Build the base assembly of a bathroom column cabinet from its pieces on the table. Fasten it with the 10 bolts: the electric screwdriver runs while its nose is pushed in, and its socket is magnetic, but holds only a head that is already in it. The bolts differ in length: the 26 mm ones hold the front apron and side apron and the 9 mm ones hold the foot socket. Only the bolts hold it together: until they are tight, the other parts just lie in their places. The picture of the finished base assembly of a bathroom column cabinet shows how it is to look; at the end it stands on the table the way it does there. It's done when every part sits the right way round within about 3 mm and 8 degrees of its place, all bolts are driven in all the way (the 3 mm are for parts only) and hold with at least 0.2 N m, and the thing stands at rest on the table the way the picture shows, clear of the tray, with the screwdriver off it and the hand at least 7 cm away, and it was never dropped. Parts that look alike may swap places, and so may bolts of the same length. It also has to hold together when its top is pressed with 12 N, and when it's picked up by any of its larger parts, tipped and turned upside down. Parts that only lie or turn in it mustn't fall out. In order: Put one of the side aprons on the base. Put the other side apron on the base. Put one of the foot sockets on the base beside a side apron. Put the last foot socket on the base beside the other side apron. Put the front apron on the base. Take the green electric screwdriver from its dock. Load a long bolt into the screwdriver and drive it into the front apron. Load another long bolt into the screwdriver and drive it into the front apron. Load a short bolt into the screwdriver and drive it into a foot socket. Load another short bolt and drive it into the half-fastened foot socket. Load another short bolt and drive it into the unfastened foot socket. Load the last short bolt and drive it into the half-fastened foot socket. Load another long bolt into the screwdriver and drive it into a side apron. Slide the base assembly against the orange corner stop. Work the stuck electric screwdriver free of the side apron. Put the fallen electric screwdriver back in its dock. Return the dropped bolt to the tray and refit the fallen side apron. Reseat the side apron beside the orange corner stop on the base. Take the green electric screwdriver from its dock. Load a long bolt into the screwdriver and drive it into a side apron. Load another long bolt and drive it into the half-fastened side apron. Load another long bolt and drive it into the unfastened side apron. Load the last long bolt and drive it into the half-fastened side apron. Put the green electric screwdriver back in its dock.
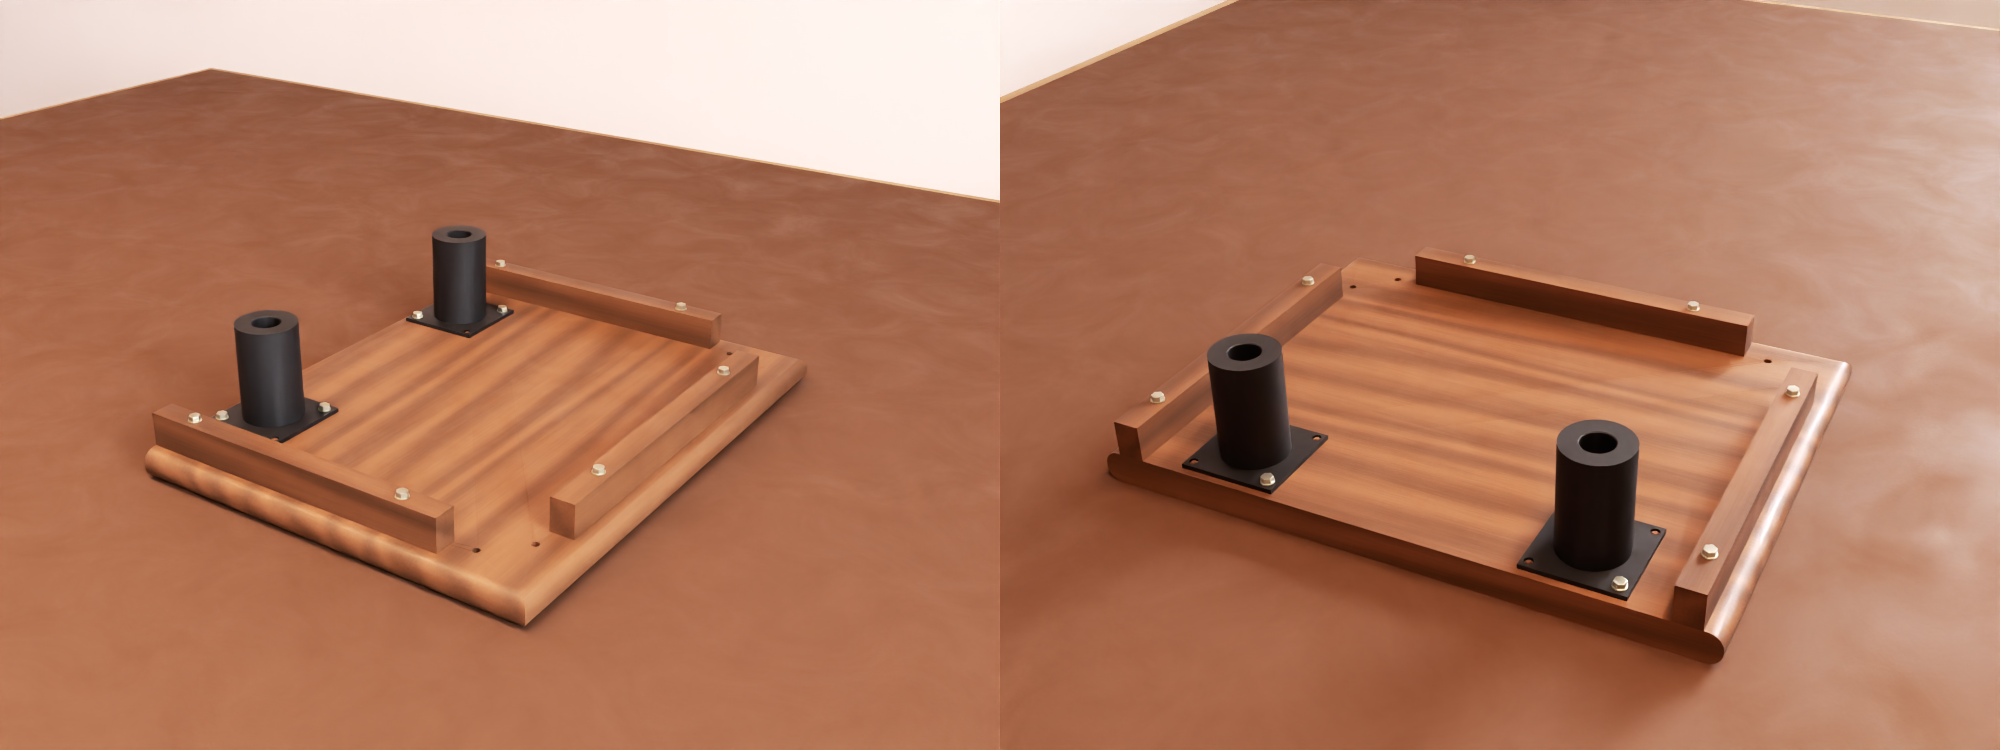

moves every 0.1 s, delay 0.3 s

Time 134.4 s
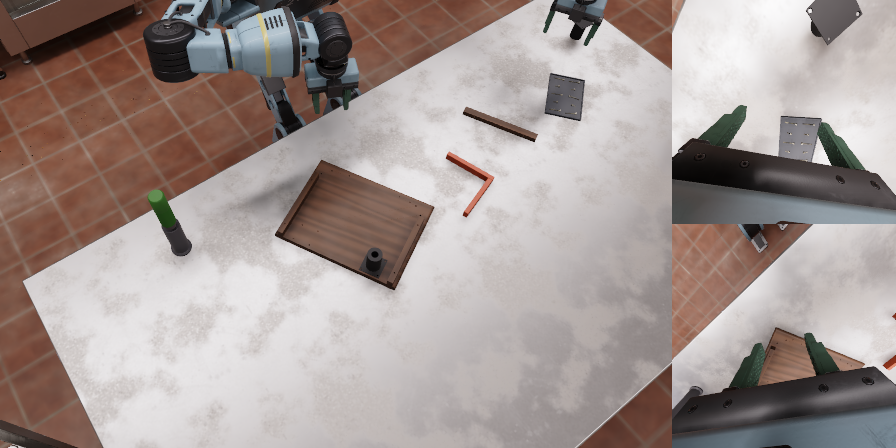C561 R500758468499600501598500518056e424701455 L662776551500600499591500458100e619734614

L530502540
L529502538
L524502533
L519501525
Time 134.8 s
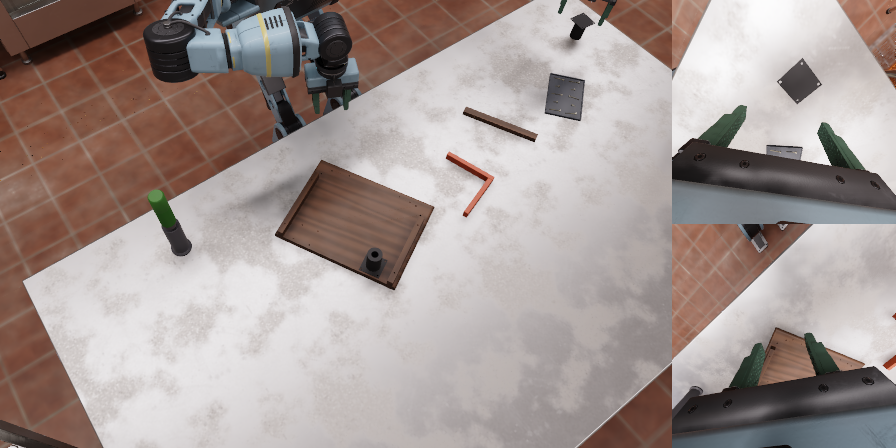C561 R500758468499600501598500518056e424701455 L675776569500600499591500458100e618732621

L514500516
L508500509
L504500504
hold
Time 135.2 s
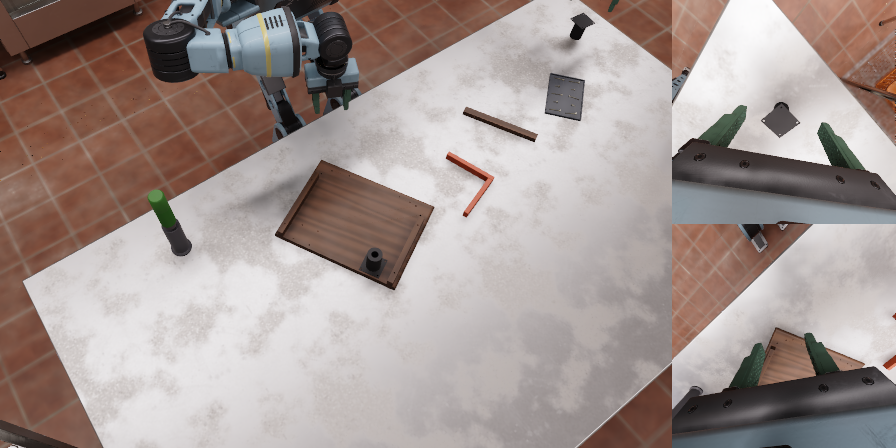C561 R500758468499600501598500518056e424701455 L684776581500600499591500459100e618731621

hold
hold
hold
hold
hold
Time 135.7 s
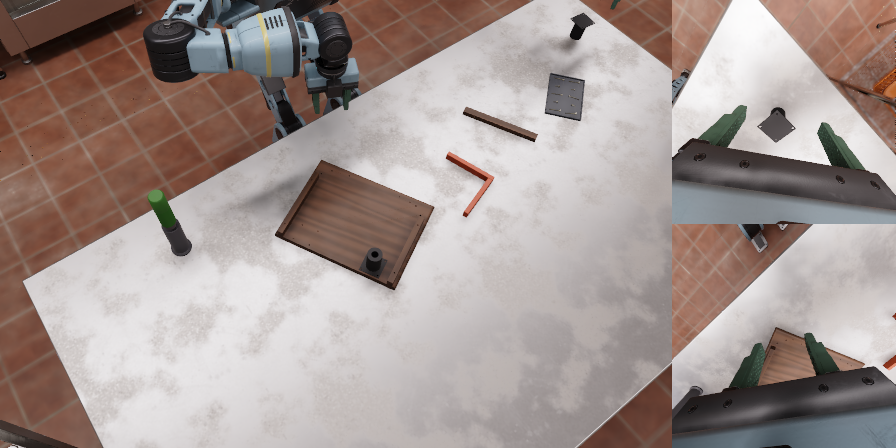C561 R500758468499600501598500518056e424701455 L685776582500600500591500459100e618731621

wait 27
L500500500500500500494
L499500498500504500500
L497500495500510500480
L495501490500519500500
L493502487500528500492
L492503486500530500500
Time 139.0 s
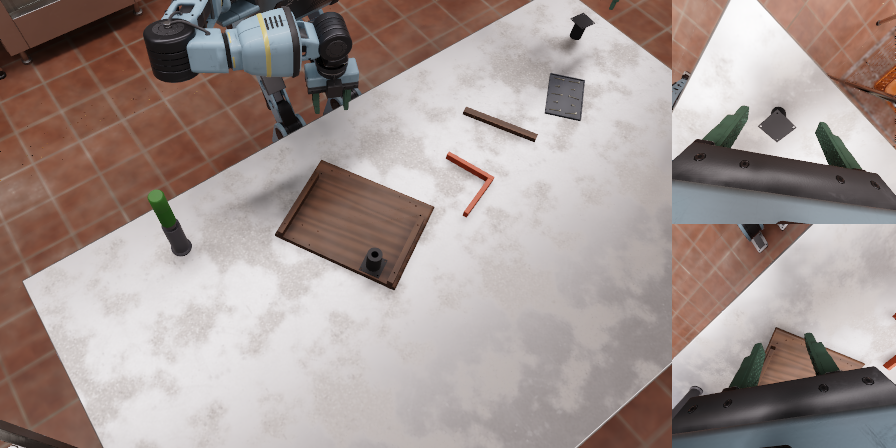C561 R500758468499600501598500518056e424701455 L684776581500600500588500452080e618731621

L492503487500527500500e500499501
L494502490499521500500
L496500495499513500500
L498500498500506500500
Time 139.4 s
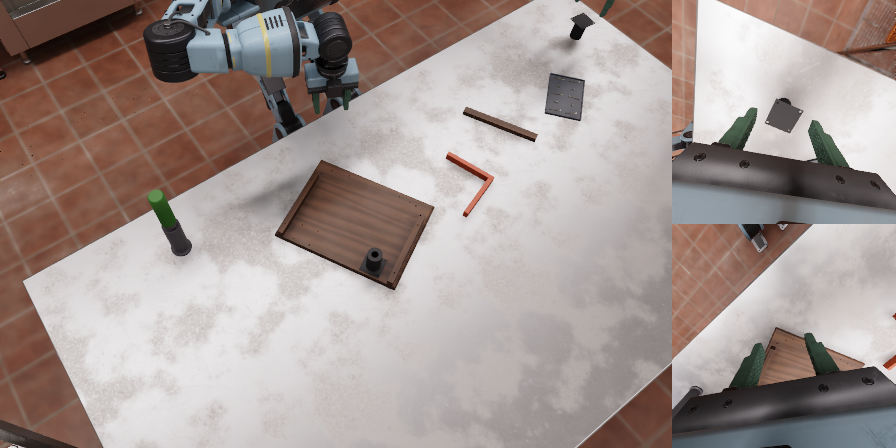C561 R500758468499600501598500518056e424701455 L681778575500600500560500420072e619731620

hold
L500500499
hold
hold
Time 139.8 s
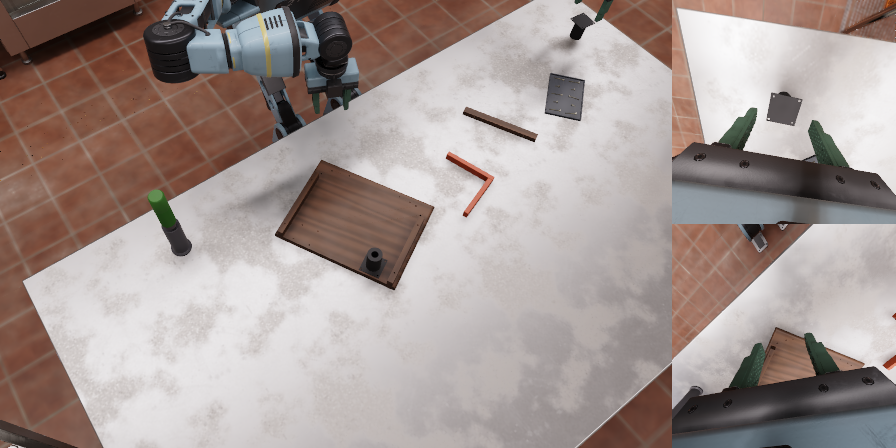C561 R500758468499600501598500518056e424701455 L680778574500600499550499413072e619731621

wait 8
L500502500
L499505501
L499510501
L500516501
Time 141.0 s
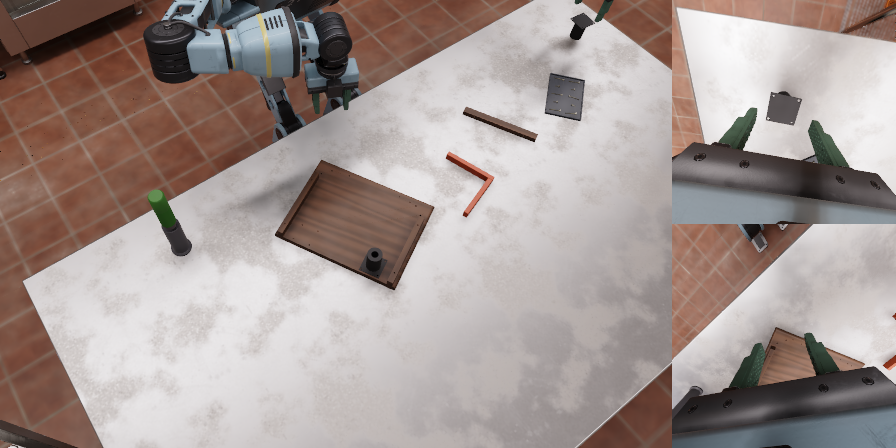C561 R500758468499600501598500518056e424701455 L680778574500600499550499413072e619732620

L501519501
L501518500
L500515500
L500511500
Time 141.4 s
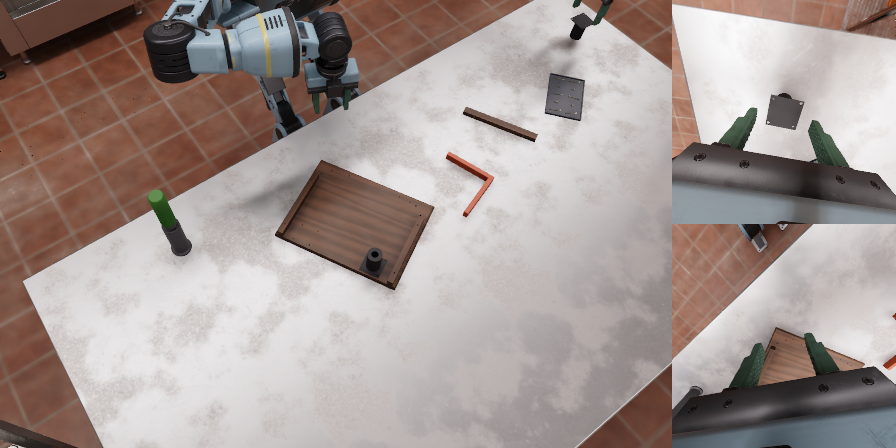C561 R500758468499600501598500518056e424701455 L680783574500600499550499413072e618734621

L500506501
hold
hold
L501500500500500501460
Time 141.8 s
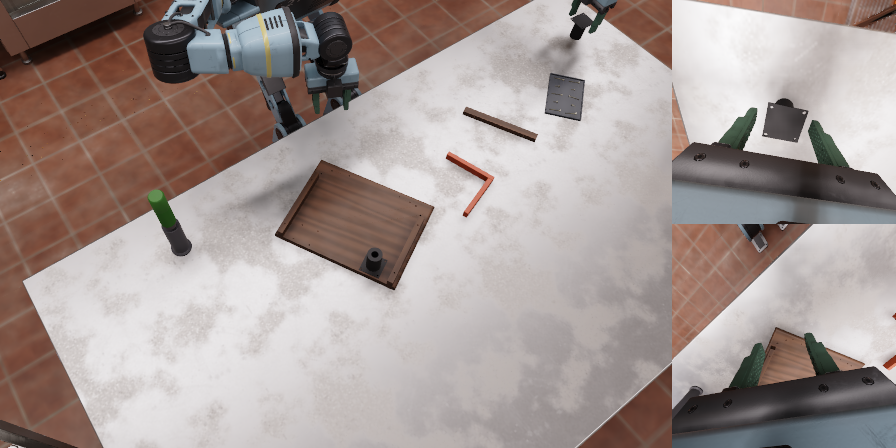C561 R500758468499600501598500518056e424701455 L680789574500600499550499413072e618735621

L501500500500500501460
L500500500500500500460
L500500500500500499460
L500500500500500500490
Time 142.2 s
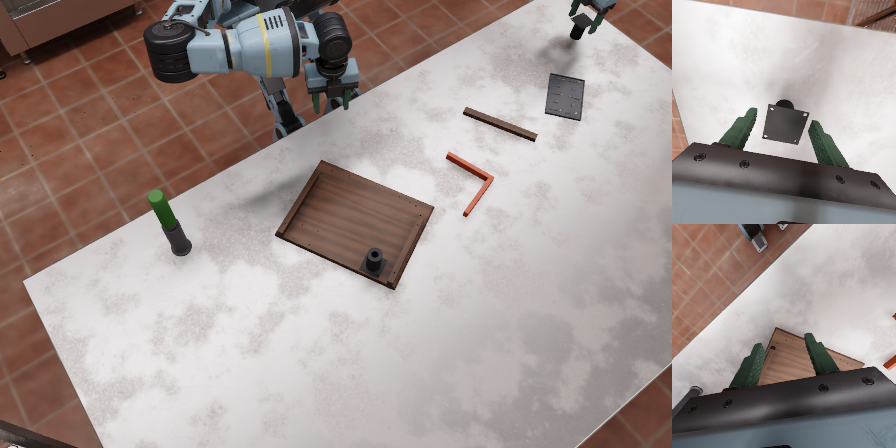C561 R500758468499600501598500518056e424701455 L680789574499600499550500413062e618735620

L500500500500500500490
L500500500500500500490
hold
hold
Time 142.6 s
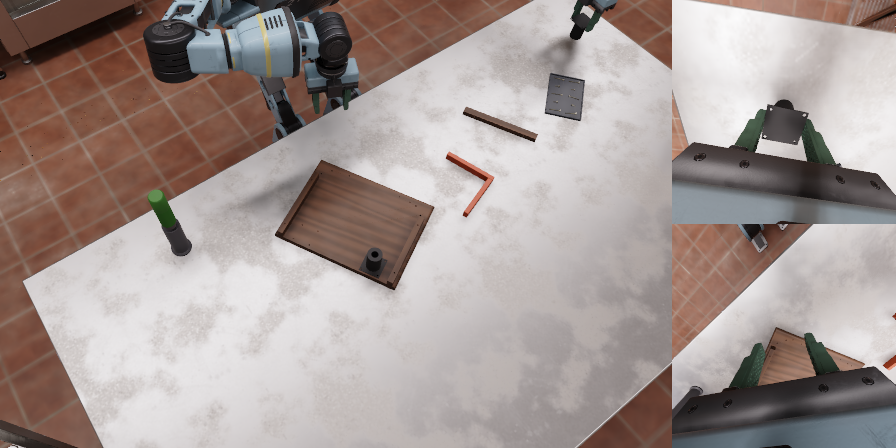C561 R500758468499600501598500518056e424701455 L680789574500600499550499413049e618735621

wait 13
R501500501501500499500 L500496500
R502500501502501498504 L500491499
R505500503504502497500 L497480498499500500500
R507501505507502496500 L492469496498500502500
R510501506509503493500 L481466491496501505500
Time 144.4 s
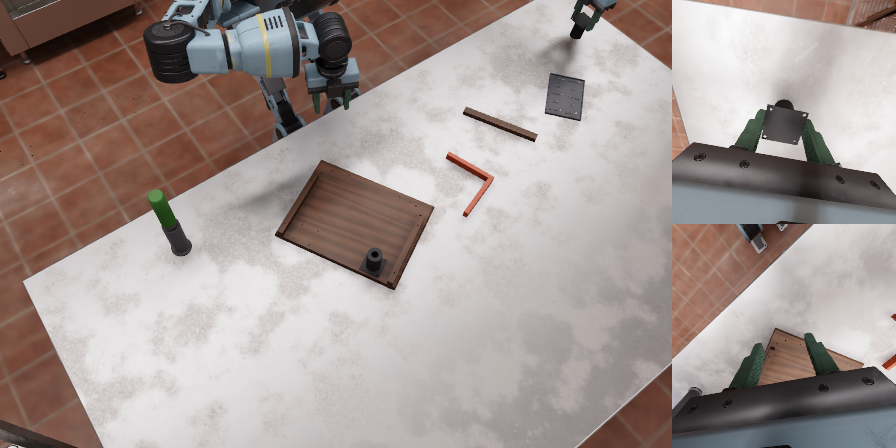C561 R501758468501600502598499517056e424702455 L680788574500600499550499413049e618735621

R514502508511505491500 L468469482492503508500
R516502509513505490500 L458479476489503510500e497495515
R516501510514505489500 L452490472488503512500
R516500510514505489505 L450494470487504513500
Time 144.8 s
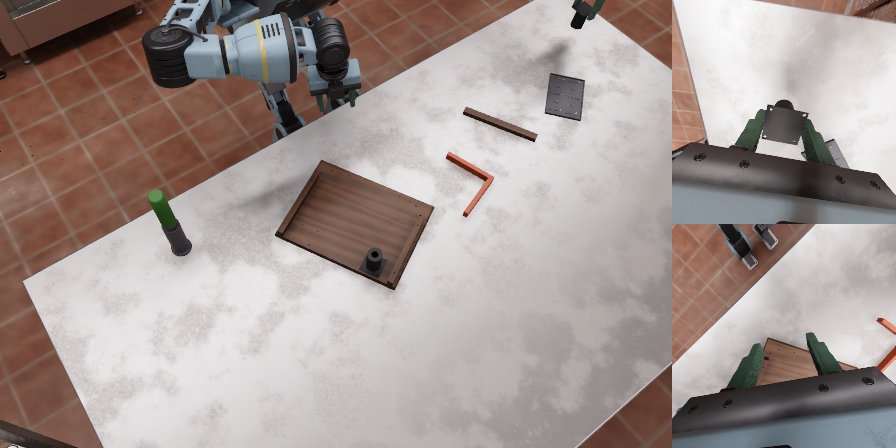C561 R505758471511598515599487511060e423705454 L672774569493599492548496413049e618732624

R516501510514505489503 L451495469486504513500
R517501511514505489500 L452494469486504513500
R518501511514505490500 L452496468486504513500
R517500510514506490500 L452496468487504513500e499503505
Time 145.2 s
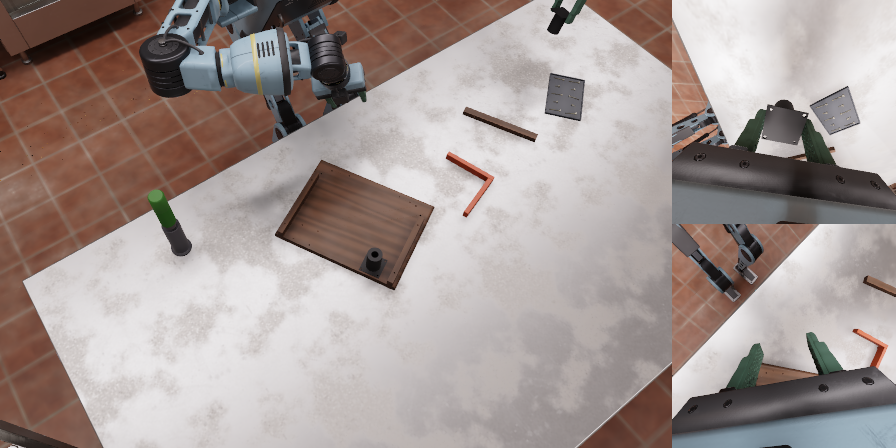C561 R513759475528590534595470499063e420711453 L651770557476593474545487412049e616732630

R516500509514506489503e494515500 L450495469487504513500
R515500509514505489500 L449492470486504513500
R516498509513505489500 L449491470486503513500
R516499509514505489500 L450494470486503513500
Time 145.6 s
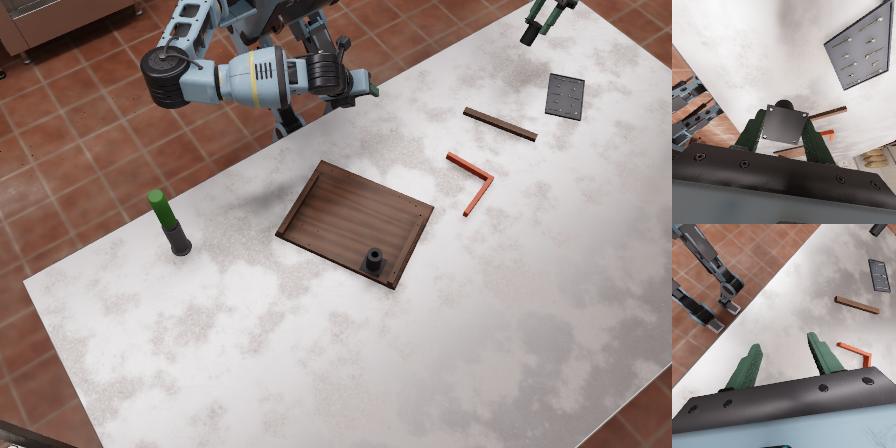C561 R520759480545575549589458483066e418718453 L630768543457581459543478412049e616733632

R516497508514506489503 L451494470486504513500
R516498507514506489500 L450494470486504513500
R516498507514505489500 L450493471487504513500
R516499507514505489500 L450494472487504513500
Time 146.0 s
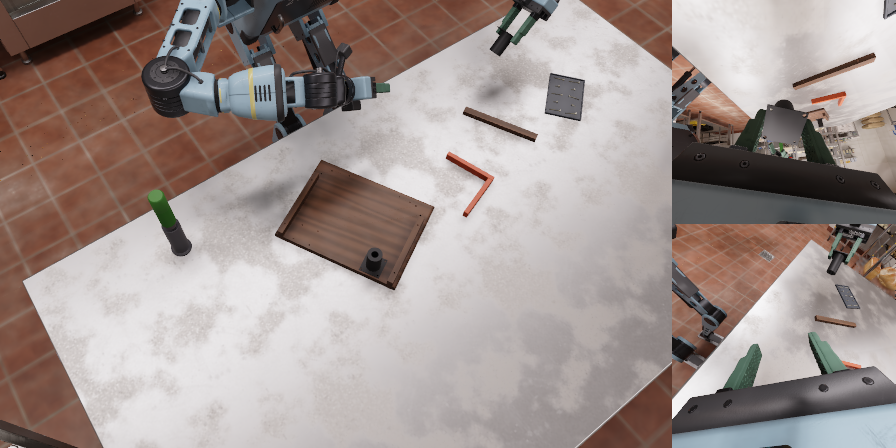C561 R527758484560555558579449466069e417726453 L608765530441561447543468415049e615737632

R516499507514505489500 L450494472486503513500
R516498507514505490500 L451493473486503513500e497524482
R515498507513505490500 L452492473487504512500
R512499506511505491500 L455492475487503511500
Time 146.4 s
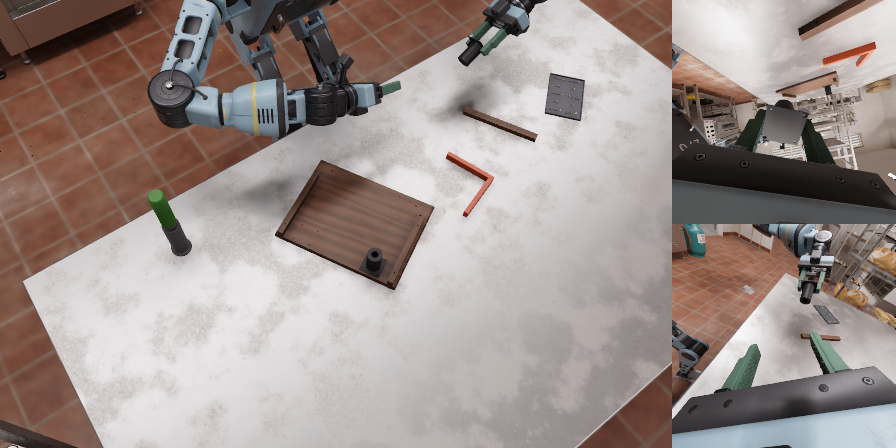C561 R535757487572531562567446449069e418737454 L586762517429537441545460420049e614747626

R510499504510504492500 L457491478488503511500e491528477
R508499504509503493500 L464492482490503510500
R507499504507503495500 L472495485492502508500
R505498503504502497500 L481497489494501505500
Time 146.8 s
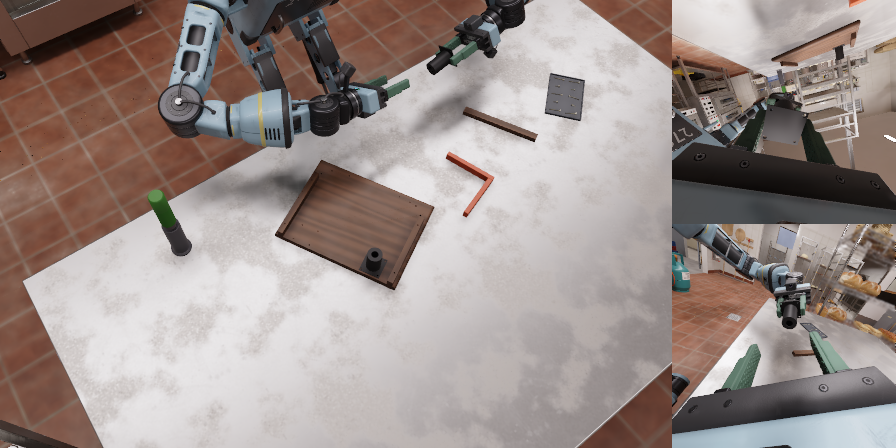C561 R540757489579510560556449435069e420749456 L565758506421513440548453426049e612759616

R503499502503501498500 L488498494496501503500
R501500501 L495499497
R500500500500500499500 L498500499500500501500
R500499500
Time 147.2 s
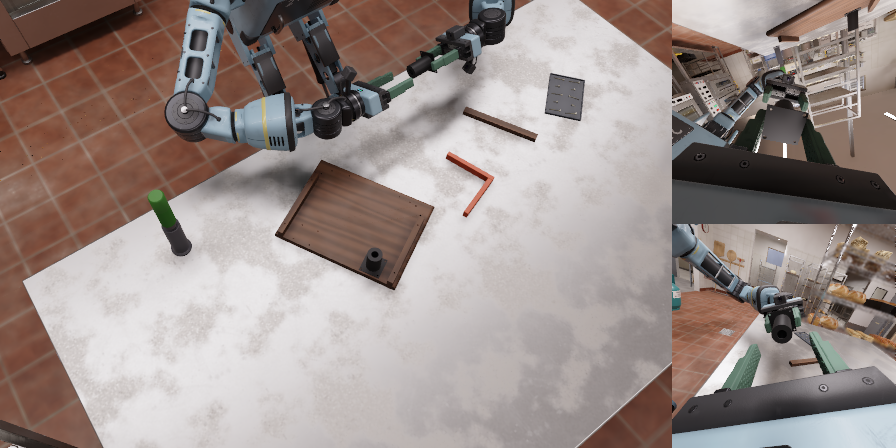C561 R543756490581501558551451429069e421755458 L556756501419500442551450430049e608767609

R500500501500500500500
hold
hold
hold
hold
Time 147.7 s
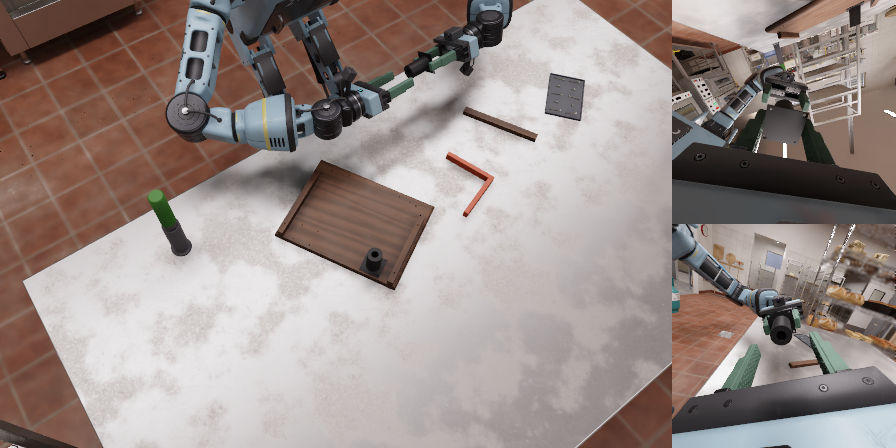C561 R543756491581500558551451429069e421756458 L556756500419499442551451430049e608767609

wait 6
R502500501
R505500504
R509500509
R514499514
R516499515500499499500
R516499513
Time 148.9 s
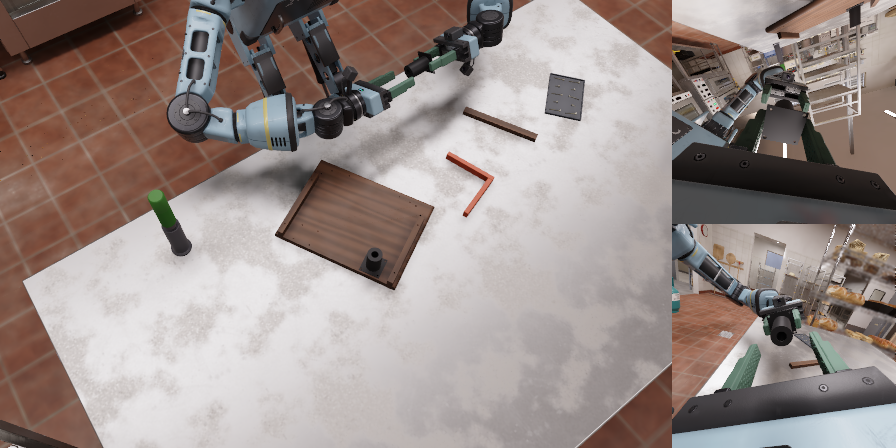C561 R544756492581500558551451429069e423756458 L556756500419499442551451430049e608767609

R513500510499500500500
R509500507
R504500504
hold
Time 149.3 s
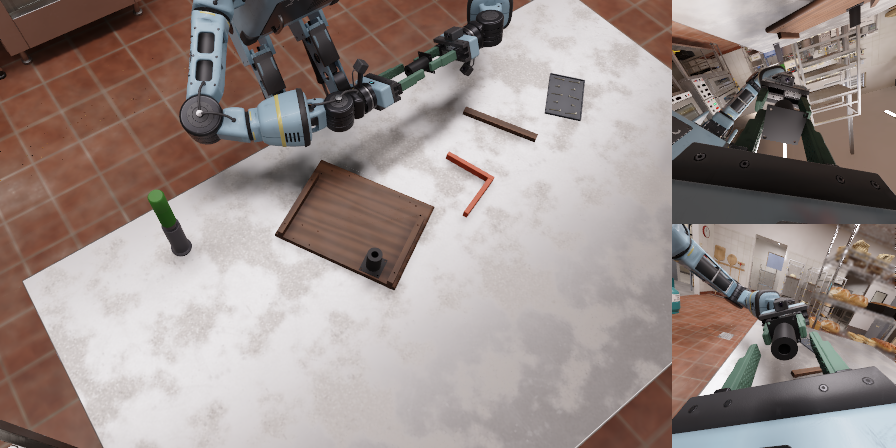C561 R551756498581499559551450430069e430757458 L556756500419499442551451430049e608767609

hold
R500500500500500500460
R501500500500500500460
R500500500500500500460
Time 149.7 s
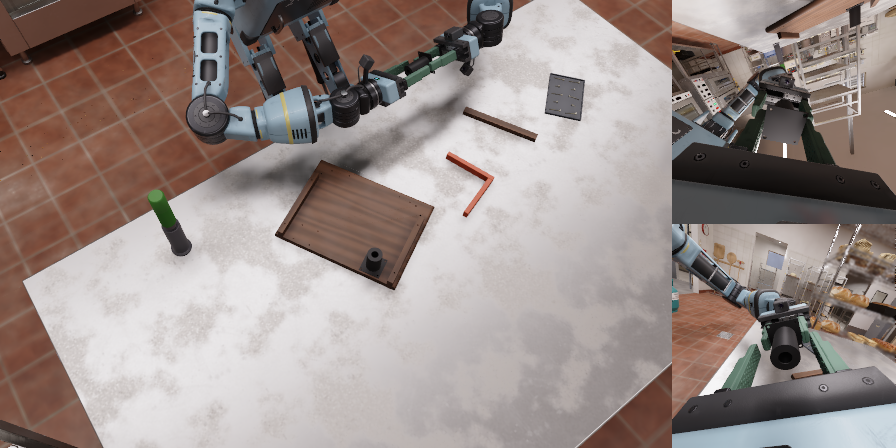C561 R553756499581500559551450430069e431756458 L556756500419499442551451430049e608767609

R500500500500500500460
R500500500500500500466
hold
hold
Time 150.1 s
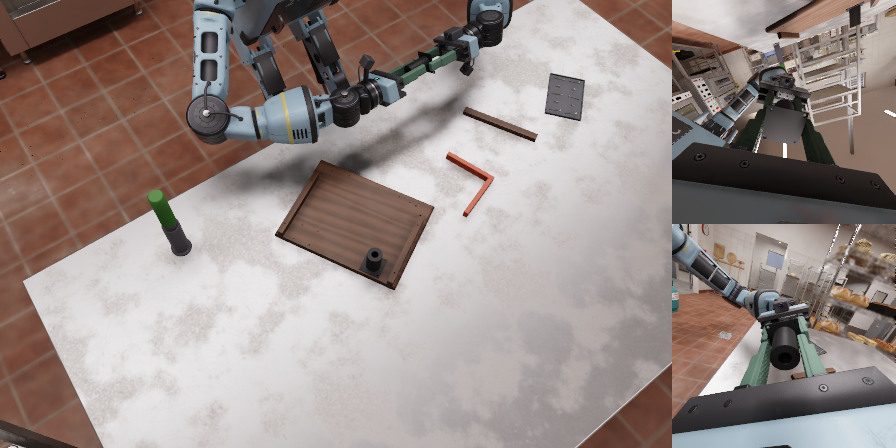C561 R553756499581500559551450430033e432756458 L555756501419499442551451430049e608767609

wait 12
L501500500500500500523
hold
hold
R499500500
hold
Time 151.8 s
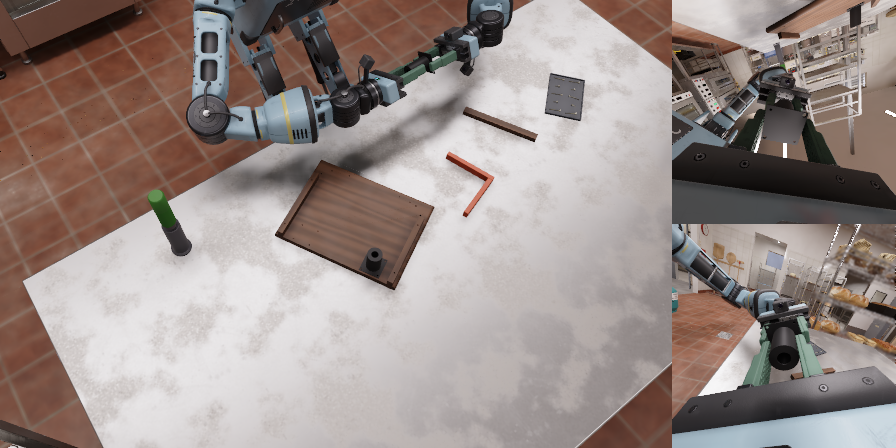C561 R553756499581500559551450430033e432756458 L556756500419499442551451429066e608767609

R500500500 L502500502
L506500505
L512499509e503494511
L518499513
L519500513
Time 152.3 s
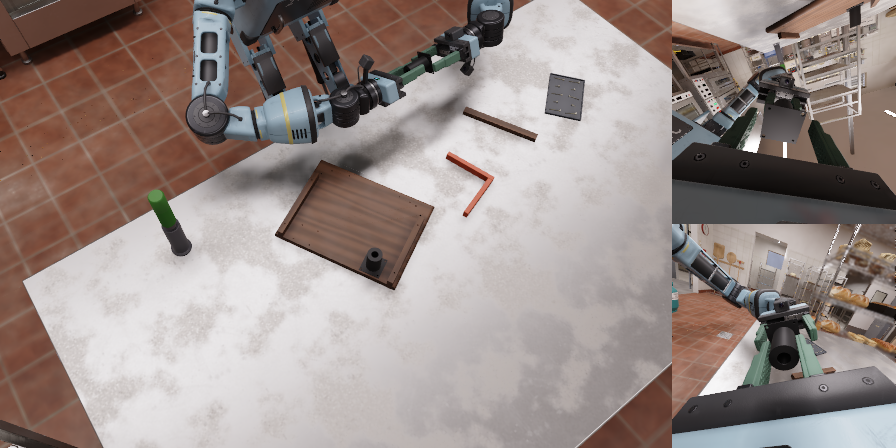C561 R553756499581500559551450430033e431756458 L557756501419499442551451430072e608767610

L516501511
L512500508
L507500505
L503500503
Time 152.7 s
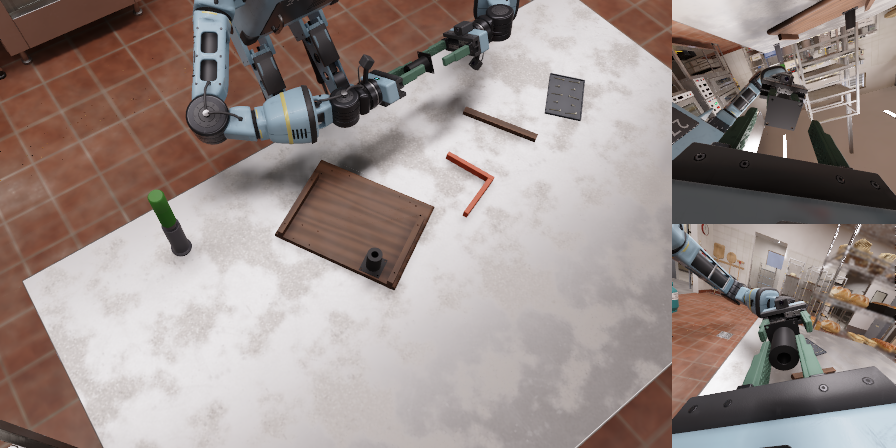C561 R553756499581500559551450430033e431756458 L564756506419499442551451430072e609764616

hold
hold
hold
hold
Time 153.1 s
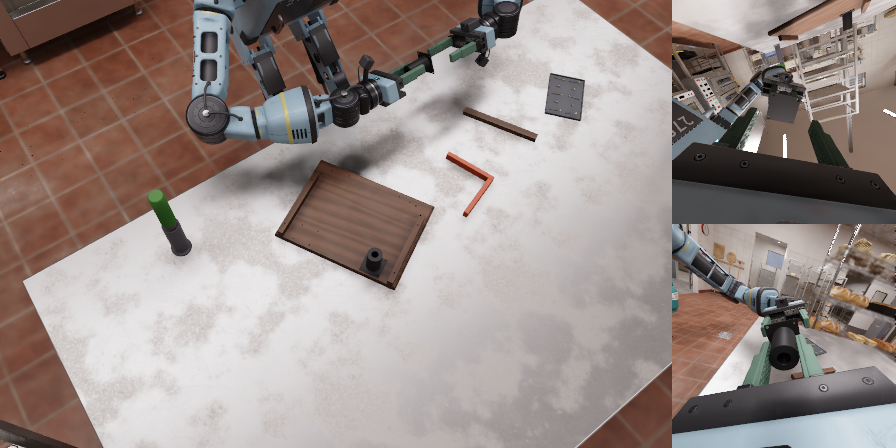C561 R553756499581500559551450430033e431756458 L567756508419499442551451430072e609764617

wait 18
L501501500500500500503
R498501497498499500500 L504502498501499498500
R494503493496497500500 L509504496503497496488
R486505485491493502500 L517509491506495493500
R479508477486490503500 L526514485509494489480
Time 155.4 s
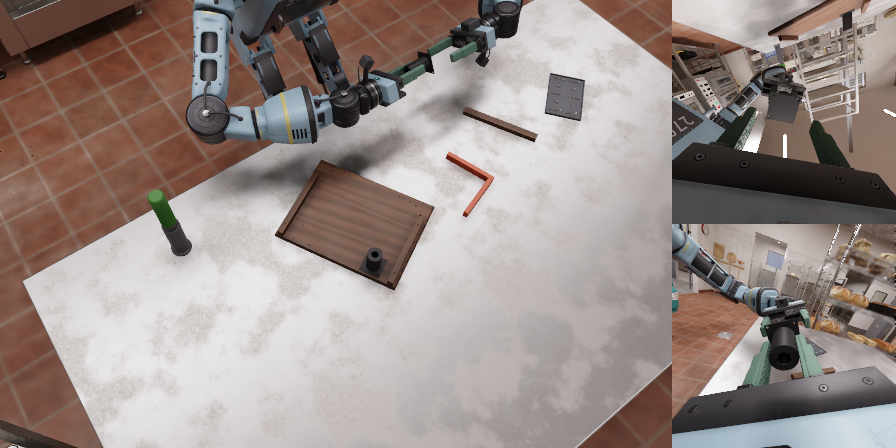C561 R552756499581501559551449431033e431756458 L567756508419501441551450430075e609764617

R473510468482487503500 L535518481513492484500
R468512463479485504500 L543521479515489481490
R467513460477484505500 L546521479516488480500
R468515459477483505500 L546522481516488480489e509475482
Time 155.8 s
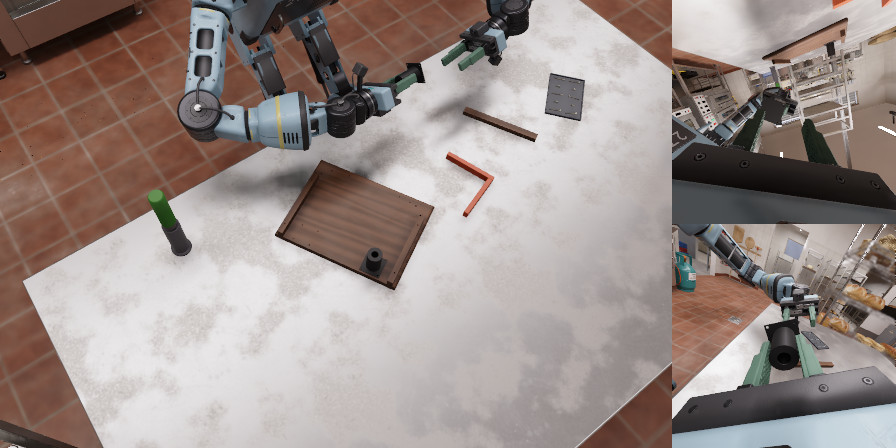C561 R544759489571515568561439450033e427749455 L578762502427522436549452427053e612757614

R469515459477483505500 L545523482516488479500
R469514458477483505500 L546523482517488479500
R467515457477484504500 L542521483516489481500
R465517456476484504500e502482497 L538519485514490483500
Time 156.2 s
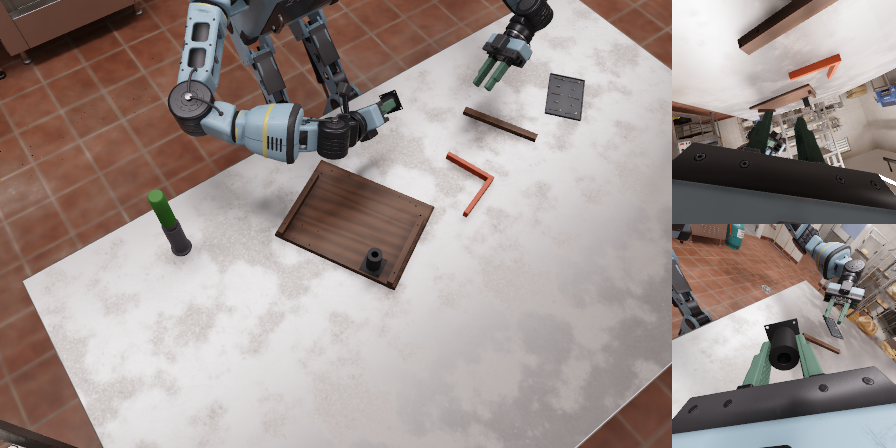C561 R529765471551544573573433490033e427739453 L599772494451557434548455425032e616747606

R466516456476483505500 L531515487511491485500
R468513455477483505500 L524510489509493488503
R469512454477484505500 L517507492506495492500
R468513452476484504500 L511505495504497495500
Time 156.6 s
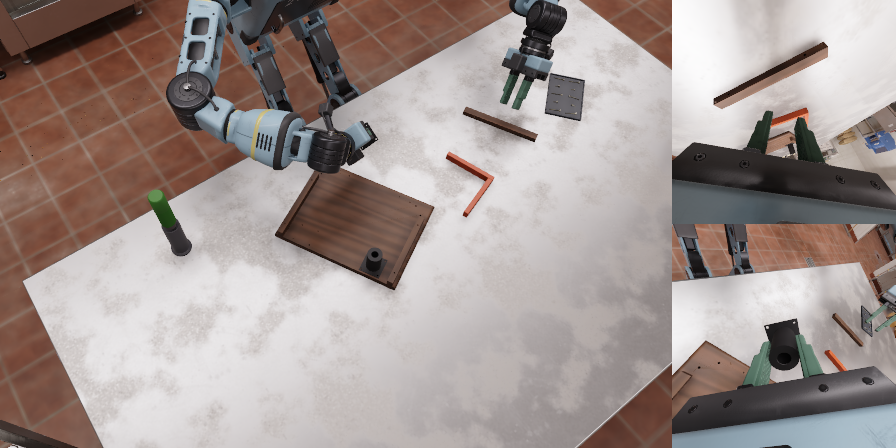C561 R514772452531571563574441531033e428732452 L616780487478579443549459423032e616742594

R467513452476483504500 L505503498502499497495
R467512452477483505500
R470511455478484505500
R473510459479486504500e490492501
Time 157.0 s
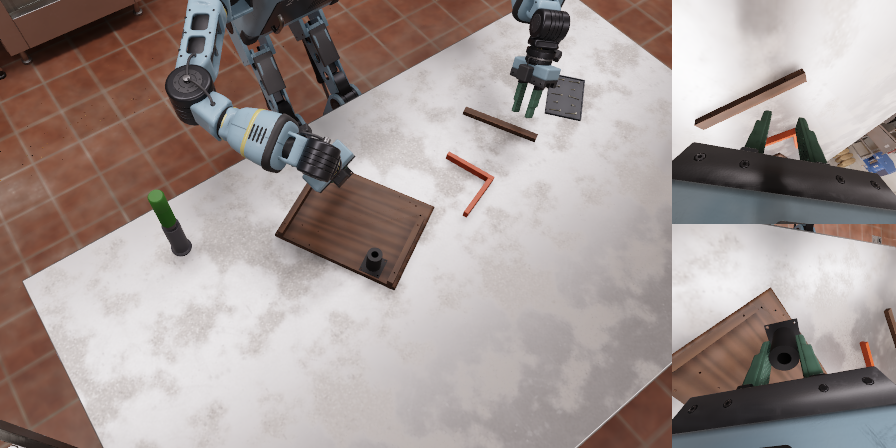C561 R500778431513591539565462566033e428728451 L621783485488585448549460423034e616741589

R477508465482488503500
R481505471486490502500
R486503480490493502500
R492501488494496501500
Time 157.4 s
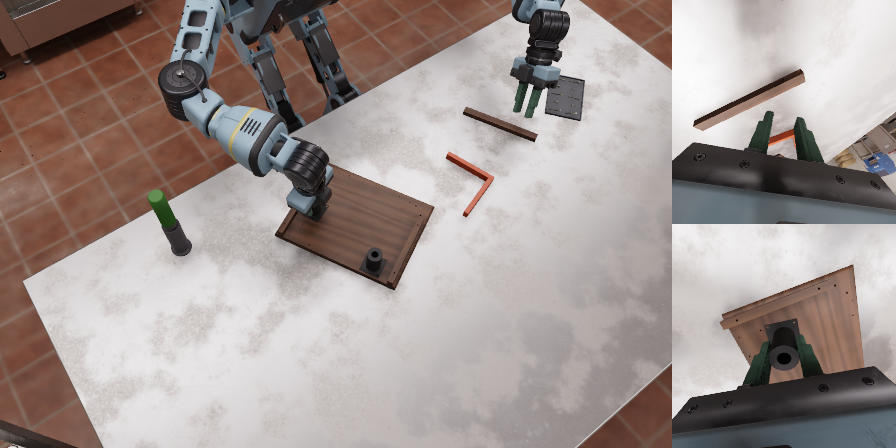C561 R488782413502599512550489586033e424725452 L621782485488585448549460423030e615740589

R497501494497498500500
hold
hold
R500500500
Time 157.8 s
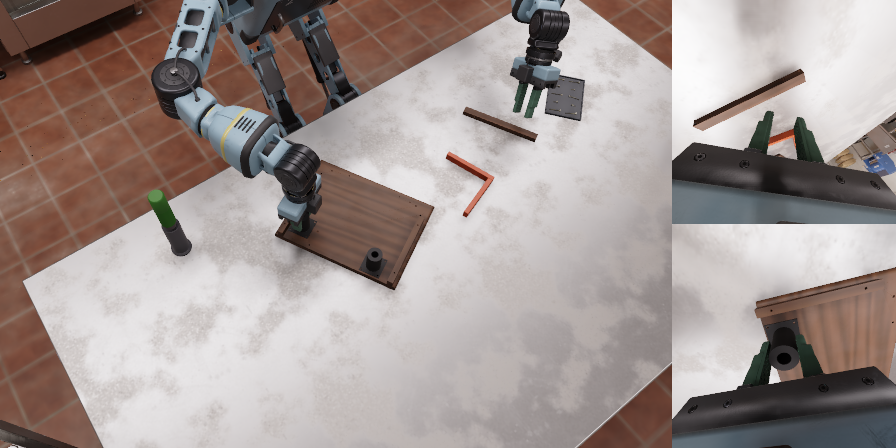C561 R484783407500600502544499590033e422724452 L621783485488585448549460423030e615740589

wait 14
R500502499
R501505498499500500500
R503509498
R504511498499500500500
R504509497
